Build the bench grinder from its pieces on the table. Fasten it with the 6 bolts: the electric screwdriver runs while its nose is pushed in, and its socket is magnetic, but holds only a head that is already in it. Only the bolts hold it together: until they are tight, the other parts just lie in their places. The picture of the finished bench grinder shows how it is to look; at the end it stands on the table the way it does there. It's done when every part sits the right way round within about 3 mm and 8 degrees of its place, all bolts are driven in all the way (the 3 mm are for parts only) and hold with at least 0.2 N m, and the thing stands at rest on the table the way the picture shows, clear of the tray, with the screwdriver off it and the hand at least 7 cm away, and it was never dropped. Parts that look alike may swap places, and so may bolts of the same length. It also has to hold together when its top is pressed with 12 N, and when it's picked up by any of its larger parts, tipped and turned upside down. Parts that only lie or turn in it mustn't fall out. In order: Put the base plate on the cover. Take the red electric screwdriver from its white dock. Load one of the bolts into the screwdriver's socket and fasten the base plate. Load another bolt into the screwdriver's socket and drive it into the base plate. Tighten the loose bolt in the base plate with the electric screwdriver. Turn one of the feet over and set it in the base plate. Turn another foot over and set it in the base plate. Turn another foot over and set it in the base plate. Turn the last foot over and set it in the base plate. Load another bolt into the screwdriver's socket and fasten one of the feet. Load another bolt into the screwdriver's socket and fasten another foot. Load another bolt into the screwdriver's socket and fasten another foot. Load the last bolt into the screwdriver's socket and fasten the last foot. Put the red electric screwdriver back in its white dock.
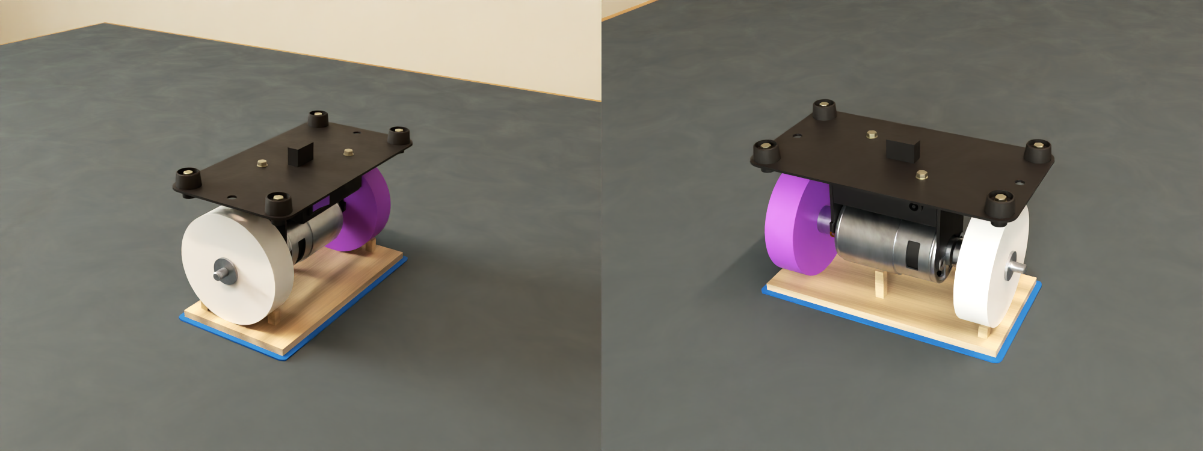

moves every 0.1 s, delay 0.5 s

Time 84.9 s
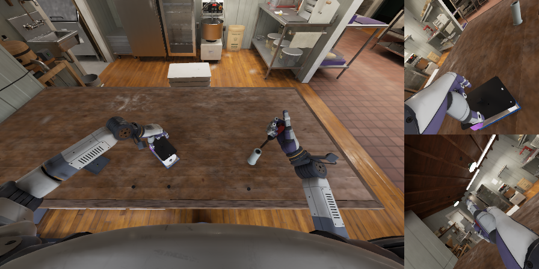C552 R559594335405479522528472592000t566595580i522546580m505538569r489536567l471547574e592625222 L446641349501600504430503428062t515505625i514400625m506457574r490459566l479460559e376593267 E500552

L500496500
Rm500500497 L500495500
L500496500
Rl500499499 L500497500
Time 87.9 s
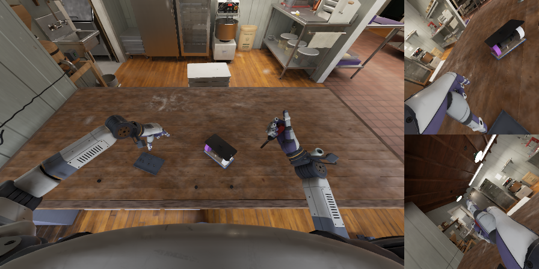C552 R559594335405479522528472592000t566595580i522546579m505537568r489536566l471546573e592625222 L446639349501600504430503428070t515512623i515396624m506457574r490459566l479460559e375592268 E500552

hold
hold
hold
hold
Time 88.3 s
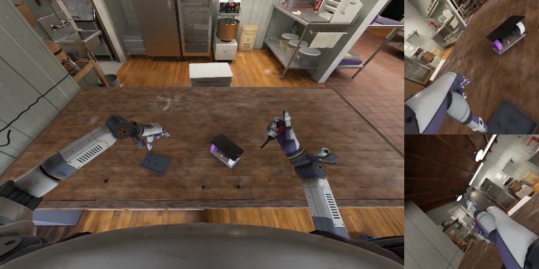C552 R559594335405479522528472592000t566595580i522546579m505537568r489536566l471546573e593625222 L446639349501600504430503428070t515512623i515396624m506457574r490459566l479460559e376592268 E500552

hold
hold
hold
hold
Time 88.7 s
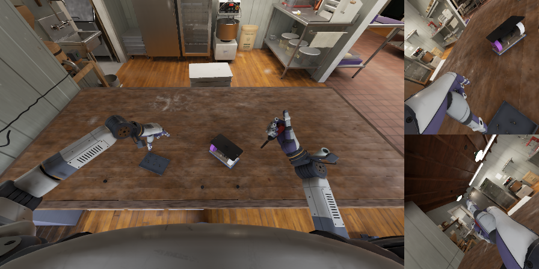C552 R559594335405479522528472592000t566595580i522546579m505537568r489536566l471546573e593625222 L446639349501600504430503428070t515512623i515396624m506457574r490459566l479460559e376592268 E500552

hold
L498501500t500487501i500508501
L493503502498500499500t500484500i500512501
L485508504496500497500t500485498i500511501
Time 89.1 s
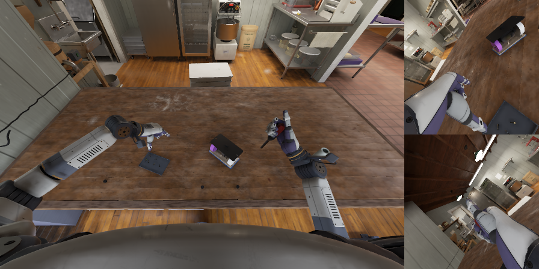C552 R559594335405479522528472592000t566595580i522546579m505537568r489536566l471546573e592625222 L446639349501600504430503428070t515512623i515396624m506457574r490459566l479460559e376592268 E500552

L474516506494500495500t500489493i500506499
L465524507492501493500t500488485i500507491
L461531508491501492500t500490485i500509486
L462534508491500492500t501489489i501510483
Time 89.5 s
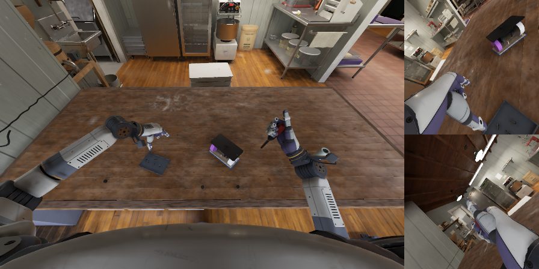C552 R559594335405479522528472592000t566595580i522546579m505537568r489536566l471546573e592625222 L445639349501600503430503428061t515506624i515402626m506457574r490459566l479460559e376592268 E500552

L466536508492500493500t502486495i501509489
L471531507493500495500i502510495
L479524505495501496500t501489500i501510499
L487515503497501498500t500495500i501512500
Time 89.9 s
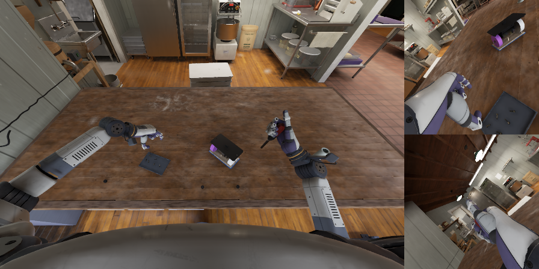C552 R559594335405479522528472592000t566595580i522546579m505537568r489536566l471546573e592625222 L435646351507600495430501429037t516487614i515415622m506457574r490459566l479460559e375591267 E500552

L494508501i501512500
Lt500497500i501505500
Lt500498500i500501499
L500500500t500500498i501506497m500500499r500500499l500500499
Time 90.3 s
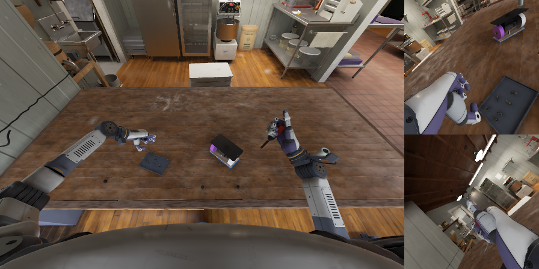C552 R559594335405479522528472592000t566595580i522546579m505537568r489536566l471546573e593625222 L422659353517597483430500429014t518472606i517429608m506457574r490459566l479460559e379596269 E500552

Lt501495495i502512494m500500497r500500497l500500497
Lt501497497i502509496m500500498l500500498
Lt499504501i499495501r500500499l501500500
Lt498514503i497481504m500500502r500500502l500500502
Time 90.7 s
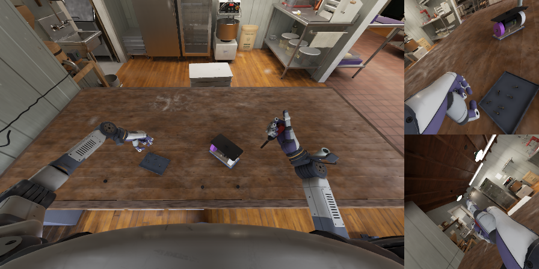C552 R559594335405479522528472592000t566595580i522546579m505537568r489536566l471546573e592625222 L421661354517597482429500429005t517468607i518438608m506457574r490459566l479460559e380597270 E500552

Lt497516504
Lt499510502i498484502m500500502r500500502
Lt499506500i499492500
Lm500500501
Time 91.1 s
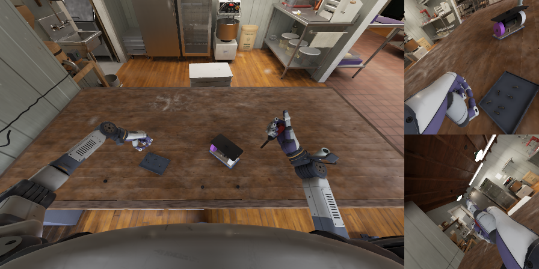C552 R559594335405479522528472592000t566595580i522546579m505537568r489536566l471546573e592625222 L421661354517597482429499429000t518465604i520446604m506457571r490459563l479460557e380597270 E500552

hold
Lt501501500
hold
hold
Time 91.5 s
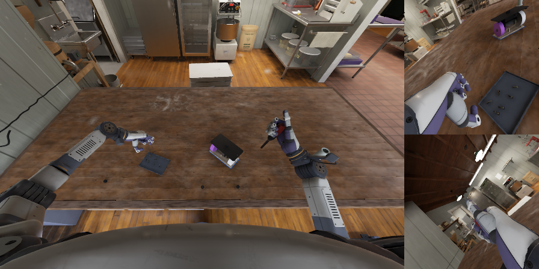C552 R559594335405479522528472592000t566595580i522546579m505537568r489536566l471546573e592625222 L421661354517597482429499429024t516480607i516425608m506457574r490459565l478460559e380597270 E500552

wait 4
Lt500496500i500504500
Lt501488500i501512501
hold
Li501512500
Li501506500
Lt500497500i500505500
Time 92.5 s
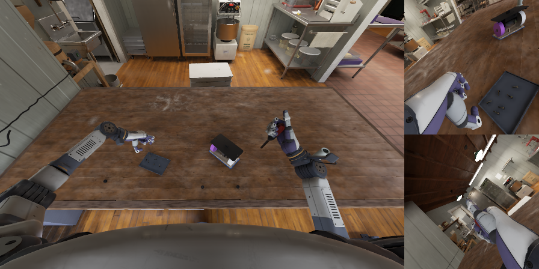C552 R559594335405479522528472592000t566595580i522546579m505537568r489536566l471546573e592625222 L421661354517597482429499429027t516482607i516424607m506457574r490459566l478460559e380597270 E500552

Lt500495500i500502500
Lt500501499i501505498m500500499
Lt501496496i502509495m500500497r500500497l501500498
Lt501492494i502512493
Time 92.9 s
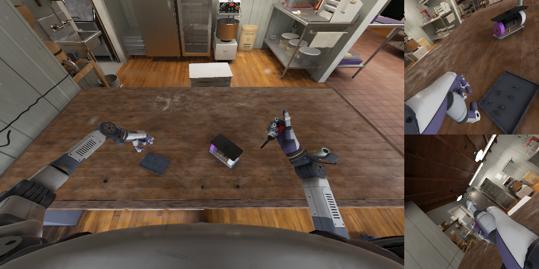C552 R559594335405479522528472592000t566595580i522546579m505537568r489536566l471546573e592625222 L421661354517597482429499429009t517471607i518437608m506457574r490459566l478460559e380597270 E500552

Lt501492496i501508496m500500497l501500497
Lt500503503i499493504m500500502r500500502l500500502
Lt499503503i498491505l500500502
Lt499503503
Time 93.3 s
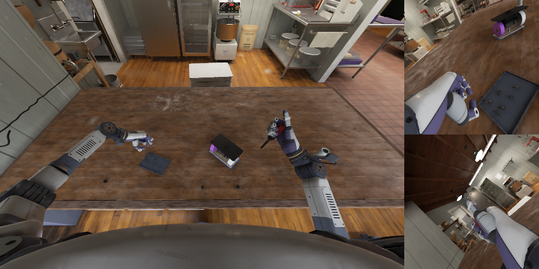C552 R559594335405479522528472592000t566595580i522546579m505537568r489536566l471546573e592625222 L421661354517597482429499429003t517467607i518440608m506457574r490459566l478460559e380597270 E500552

Lr500500501
Lm500500501
hold
hold
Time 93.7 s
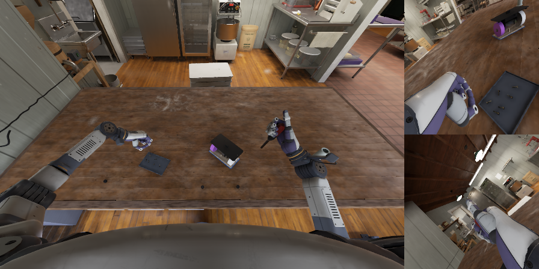C552 R559594335405479522528472592000t566595580i522546579m505537568r489536566l471546573e592625222 L421661354517597482429499429000t518462603i520449604m507457571r490459563l479460557e380597270 E500552

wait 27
L501500499
L504499496499503499500
L508499493499506499500
L516500488498512498500
L522501483497517498500
L527504478495521497500
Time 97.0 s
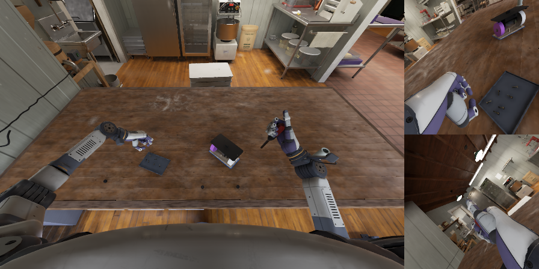C552 R559594335405479522528472592000t566595580i522546579m505537568r489536566l471546573e592625222 L421661354517597482429499429001t517465606i518441608m507457574r490459566l479460559e380597270 E500552

L529507476495523497500
L527511477495522497500
L524513479496520498500
L517511485496514499500
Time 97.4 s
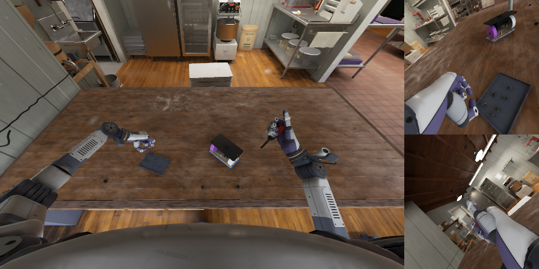C552 R559594335405479522528472592000t566595580i522546579m505537568r489536566l471546573e593625222 L426662349516596477420499440001t517465606i518441608m507457574r490459566l479460559e382598271 E500552

L512508490497510499500
L505504495
hold
hold
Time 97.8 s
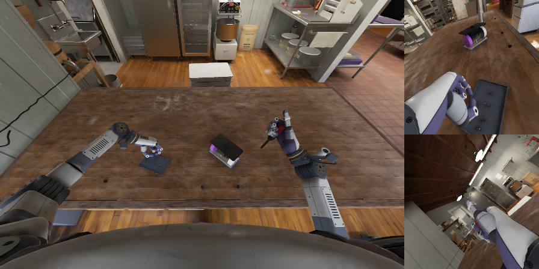C552 R559594335405479522528472592000t566595580i522546579m505537568r489536566l471546573e592625222 L436665340511594467406499465001t517465606i518441608m507457574r490459566l479460559e387601275 E500552

L500500500
hold
hold
hold
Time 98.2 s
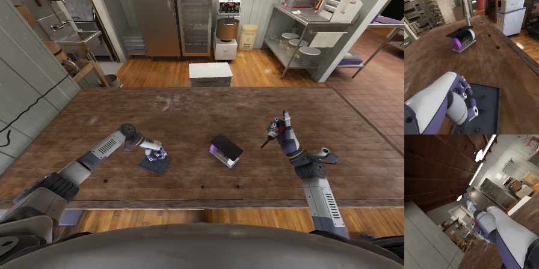C552 R559594335405479522528472592000t566595580i522546579m505537568r489536566l471546573e592625222 L439667337509593464404499474001t517465606i518441608m507457574r490459566l479460559e389602277 E500552

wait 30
L500500499
L501501497
L501503496
L502504495500499500500
L501504495
L501504495
L500504495
L501504495500499500500
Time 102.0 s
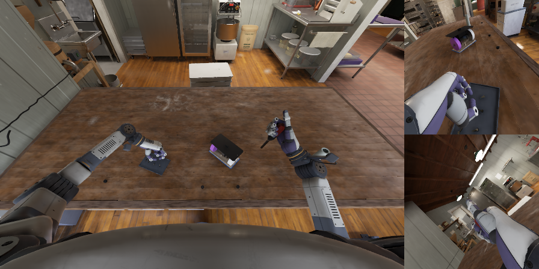C552 R559594335405479522528472592000t566595580i522546579m505537568r489536566l471546573e592625222 L439667337509593464404499473001t517465606i518441608m507457574r490459566l479460559e389602277 E500552

L501504496
L502504496
L502504495501499500500
L502504494
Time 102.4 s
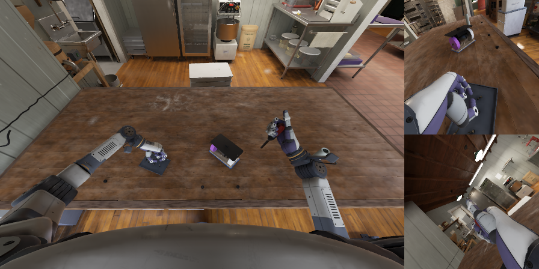C552 R559594335405479522528472592000t566595580i522546579m505537568r489536566l471546573e592625222 L440669335509593464404499473001t517465606i518441608m507457574r490459566l479460559e389603275 E500552

L500504495500499500500
L500504497
L500504498
L500504499
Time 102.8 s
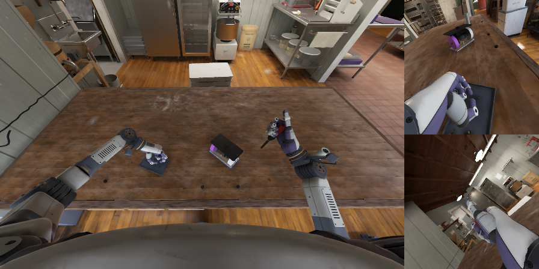C552 R559594335405479522528472592000t566595580i522546579m505537568r489536566l471546573e592625222 L440671334510593464404499472001t517465606i518441608m507457574r490459566l479460559e388604273 E500552

L500504499
L500503500
L500503500
L500502500
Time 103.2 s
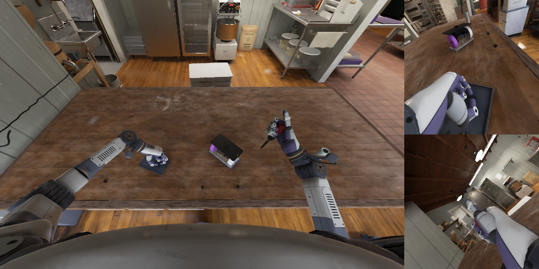C552 R559594335405479522528472592000t566595580i522546579m505537568r489536566l471546573e592625222 L441672332510593464404499471001t517465606i518441608m507457574r490459566l479460559e388604272 E500552

L500500500
hold
hold
hold
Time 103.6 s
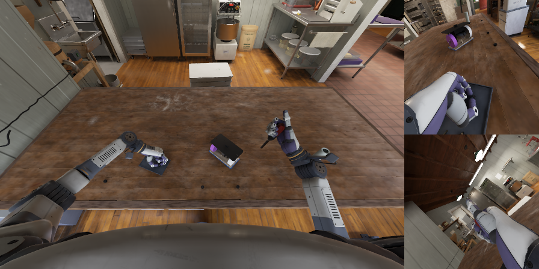C552 R559594335405479522528472592000t566595580i522546579m505537568r489536566l471546573e592625222 L441673332510593464404499471001t517465606i518441608m507457574r490459566l479460559e388605272 E500552

Li500499501
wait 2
Lt500499500i500501500
L500502499t501497499i501503498m500500498r500500499l500500499
L500503499t501496499i501504498m500500497r500500497l500500497
Lt501496498i501504498m500500497
L500503500m500500497r500500497
L500503500m500500497r500500497l500500498
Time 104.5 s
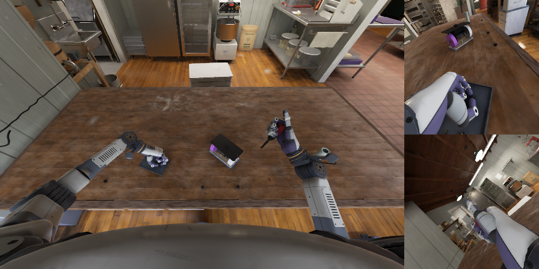C552 R559594335405479522528472592000t566595580i522546579m505537568r489536566l471546573e592625222 L441674332510593464404499471002t517465606i518441608m507457574r490459566l479460559e388605272 E500552

L500504500i500501500m500500497l500499498
Lt499499501m500500497r500500497l501499498
Lm500500497r500500497l500499498
L499504500m500500497l500499498
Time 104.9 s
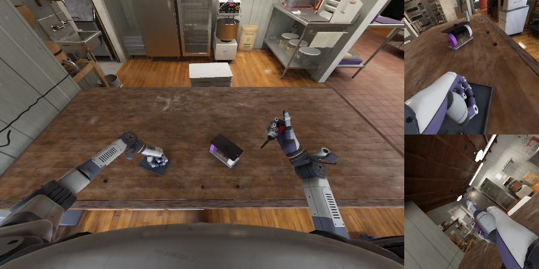C552 R559594335405479522528472592000t566595580i522546579m505537568r489536566l471546573e592625222 L441674332510593464404499471000t518461604i520445606m507457571r490460563l479460556e388605272 E500552

Li500501501m500500497r499499498l500500498
Lm500500497r499499498l500499498
Lt499499500m500499498
Lr500499499
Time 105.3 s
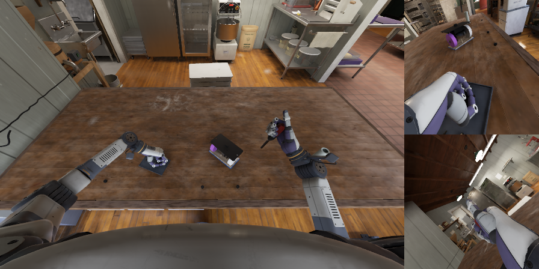C552 R559594335405479522528472592000t566595580i522546579m505537568r489536566l471546573e592625222 L441674332510593465404499471000t519460604i520446605m507457568r491459560l479459554e389605272 E500552

Lt499498500i499502500m500499499r500498499
Lm500499499
Li500501500
hold
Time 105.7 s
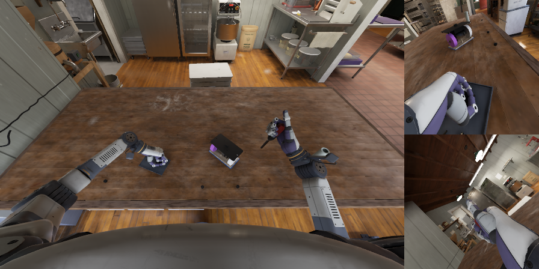C552 R559594335405479522528472592000t566595580i522546579m505537568r489536566l471546573e592625222 L441674332510593465404499471000t519460604i520446605m507457564r490459557l479459552e388605273 E500552

hold
Li500502500
hold
hold
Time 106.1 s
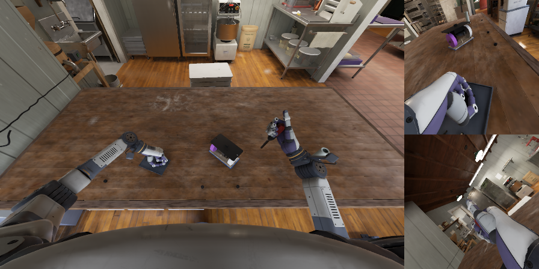C552 R559594335405479522528472592000t566595580i522546579m505537568r489536566l471546573e592625222 L441674332510593465404499471000t519460604i519447605m507455562r490457556l478458551e388605273 E500552

L499503499t500494497i501506498m500500502r500500501l500501501
L499501499t501488494i502510495
L499499499t501486492i502512493m500500501
L499496499t501485491i503513492r500500499
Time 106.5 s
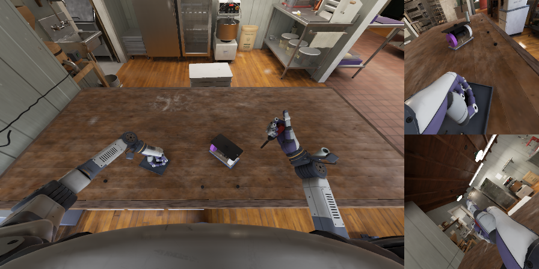C552 R559594335405479522528472592000t566595580i522546579m505537568r489536566l471546573e592625222 L441674332510593465404499471000t519460604i519446605m507455562r490457556l478458551e388605273 E500552

L500494500m500500499l500499499
L500494501
L501496501i503514491
hold
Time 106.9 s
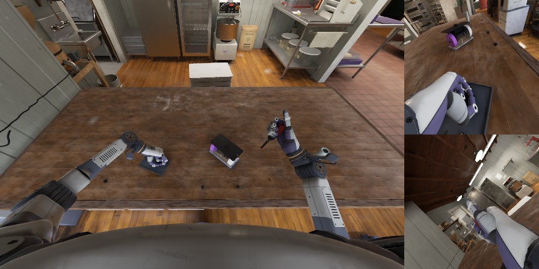C552 R559594335405479522528472592000t566595580i522546579m505537568r489536566l471546573e592625222 L441674332510593465404499471000t519459605i519447606m507455564r490457557l478459552e388605272 E500552

hold
hold
hold
hold
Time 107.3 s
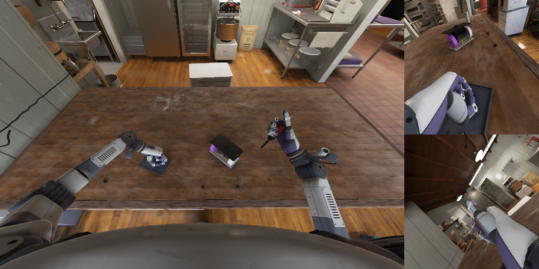C552 R559594335405479522528472592000t566595580i522546579m505537568r489536566l471546573e592625222 L441672332510593464404499471000t518459605i519447607m507455563r490457556l478458551e388604272 E500552

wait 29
R499499500
R493499498500498498500 L502498500
R485499496499495496500 L505496500500501500500
R472500493499490493500 L514494500500503500500
R461500490498487490500 L525494500500504500500
R453501488499484487500 L539496501500506500500
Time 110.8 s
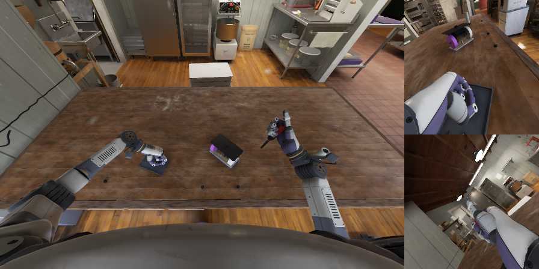C552 R559594335405479522528472592000t566595580i522546579m505537568r489536566l471546573e592625222 L441672332510593464404499471000t518459605i519447607m507455563r490457556l478458551e388604272 E500552

R451503486499482486500e529485520 L547498502500508500500
R451505483500482486500 L550500501501509500500
R452506480501482486500 L547501501501509500500
R452507477502482486500 L541504500501508500500
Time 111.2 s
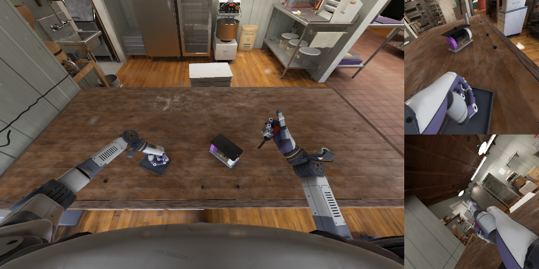C552 R549594332402486512516472595000t566595580i522546579m505537568r489536566l471546573e597623224 L446670332509593464404499473000t518459605i519447607m507455563r490457556l478458551e389605273 E500552

R453509475503481486500e515490529 L533508501501507500500
R455512474504481486500 L521512501
R457516473506481486500 L512512501501502500500
R458518471507481486500 L504509501
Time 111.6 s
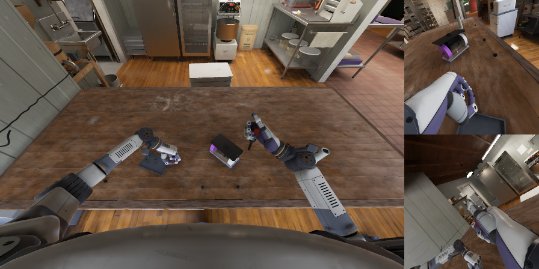C552 R532596326400501492492472596000t566595580i522546579m505537568r489536566l471546573e604619229 L461670332506593464402499483000t518459605i519447607m507455563r490457556l478458551e396607278 E500552

R460520470508481487500 L501505500
R463523468509480487500
R466525468510480488500 L499502500
R469528468510480489500
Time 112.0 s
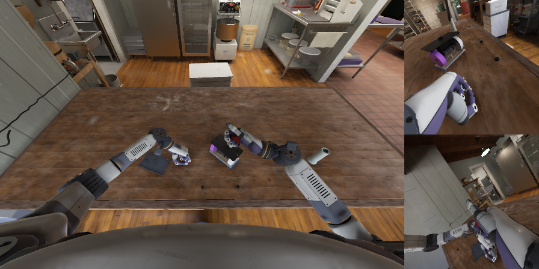C552 R513602314409521465460472587000t566595580i522546579m505537568r489536566l471546573e609616242 L473674333502593464400499491000t518459605i519447607m507455563r490457556l478458551e406611284 E500552

R471530468511480490500m500500497
R474533468512480490500
R477534470513480491500
R481535472514480493500
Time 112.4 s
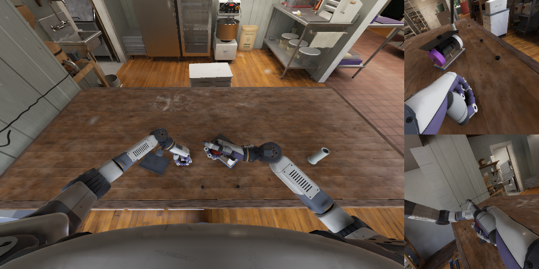C552 R501610303423537449438472573000t566595580i522546579m505537568r489536566l471546573e607617250 L474675333503594465400499491000t518459605i519447607m507455563r490457556l478458551e407611284 E500552

R483536475515480494500
R485538476515480495500
R486540478515481496500
R487544480515480497500
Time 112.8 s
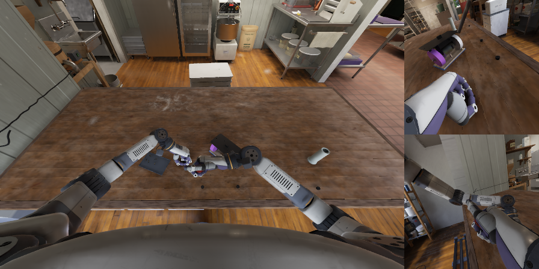C552 R490624289446556437416472546000t566595580i522546579m505537568r489536566l471546573e599620259 L474675333503594465400499491000t518459605i519447607m507455563r490457556l478458551e407611284 E500552

R489545483515480499500
R490543488514482500500
R492542493513484500500
R493533501510489500500
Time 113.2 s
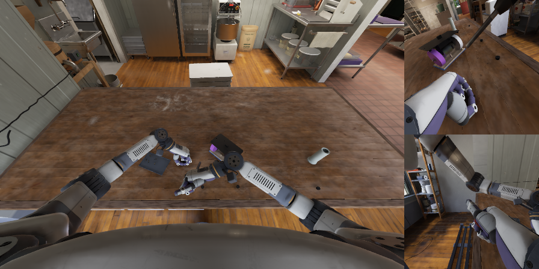C552 R485637280465569437406472521000t566595580i522546579m505537568r489536566l471546573e593622263 L474675333503594465400499491000t518459605i519447607m507455563r490457556l478458551e407611284 E500552

R495525508506493500500
R497517512503497501500
R499513513
R499509511
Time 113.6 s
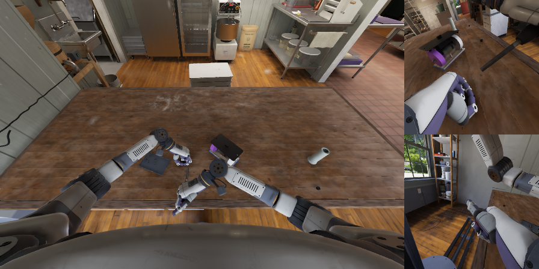C552 R481657274482581445405472489000t566595580i522546579m505537568r489536566l471546573e583625266 L474675333503594465400499491000t518459605i519447607m507455563r490457556l478458551e407611284 E500552

R499505508
R499502504
hold
R500500501501500500500
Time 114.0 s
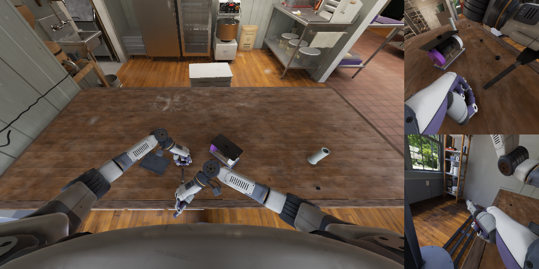C552 R480665278485584448406472481000t566595580i522546579m505537568r489536566l471546573e578626269 L474675333503594465400499491000t518459605i519447607m507455563r490457556l478458551e407611284 E500552

hold
hold
R500500500
R500502500
